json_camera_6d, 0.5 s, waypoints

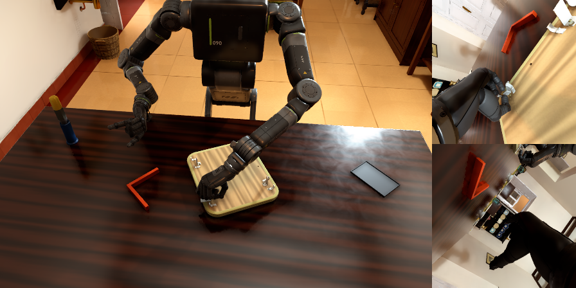R -339 -29 1172, -72 52 -46, 69 55 -47, 71, tips 15 -12 123, 16 105 123, 6 43 74, -10 40 66, -21 39 60. L -18 192 1125, -8 92 38, 98 0 21, 3, tips 17 -34 106, 18 -60 108, 6 -44 74, -10 -40 66, -21 -39 59. Base. Camera 943, -1 -73 -68
{"right": {"position": [-0.339, -0.029, 1.172], "rotation": [-0.010, 0.660, 0.751, 0.693, 0.546, -0.471], "gripper": 0.071, "thumb": [0.015, -0.012, 0.123], "index": [0.016, 0.105, 0.123], "middle": [0.006, 0.043, 0.074], "ring": [-0.010, 0.040, 0.066], "little": [-0.021, 0.039, 0.060]}, "left": {"position": [-0.018, 0.192, 1.125], "rotation": [-0.197, -0.387, 0.901, 0.977, -0.004, 0.212], "gripper": 0.003, "thumb": [0.017, -0.034, 0.106], "index": [0.018, -0.060, 0.108], "middle": [0.006, -0.044, 0.074], "ring": [-0.010, -0.040, 0.066], "little": [-0.021, -0.039, 0.059]}, "base": [0.000, 0.000, 0.000]}

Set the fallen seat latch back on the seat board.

{"right": {"position": [-0.339, -0.029, 1.172], "rotation": [-0.009, 0.661, 0.750, 0.693, 0.545, -0.471], "gripper": 0.072, "thumb": [0.015, -0.012, 0.123], "index": [0.015, 0.106, 0.123], "middle": [0.006, 0.043, 0.074], "ring": [-0.010, 0.041, 0.066], "little": [-0.021, 0.039, 0.061]}, "left": {"position": [-0.017, 0.198, 1.128], "rotation": [-0.200, -0.388, 0.900, 0.977, -0.005, 0.215], "gripper": 0.000, "thumb": [0.017, -0.039, 0.106], "index": [0.018, -0.055, 0.108], "middle": [0.006, -0.044, 0.074], "ring": [-0.010, -0.040, 0.066], "little": [-0.021, -0.039, 0.059]}, "base": [0.000, 0.000, 0.000]}
